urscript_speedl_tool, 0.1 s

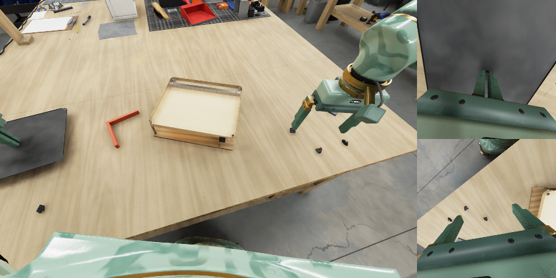R 284 326 253, 0 100 0, -100 0 9, 110. L -677 474 297, -1 100 0, -39 0 92, 7. Base. Camera 1278, 0 84 55, 100 0 0

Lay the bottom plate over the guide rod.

speedl(in_tool([0.000, 0.000, 0.000, 0.00, 0.00, 0.00]), a=5) # right
rq_move(0) # right
speedl(in_tool([-0.088, -0.005, -0.159, 0.04, -0.02, 0.75]), a=5) # left
rq_move(255) # left
set_base([0.000, 0.000, 0.00])
